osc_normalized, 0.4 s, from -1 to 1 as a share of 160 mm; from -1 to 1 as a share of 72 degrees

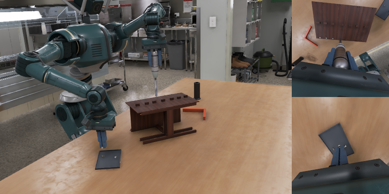R 427 -435 74, 1 4 -100, -95 -31 -2, 2. L 452 -25 328, 0 0 -100, -72 -69 0, 34. Base. Camera 1140 -1267 595, -49 82 -29, 86 50 -5

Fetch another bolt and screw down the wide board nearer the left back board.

[0.022, 0.338, 0.375, 0.120, -0.054, 0.385, 0.99, -0.008, 0.002, -0.055, 0.000, 0.000, 0.000, 1.00, 0.000, 0.000, 0.000]
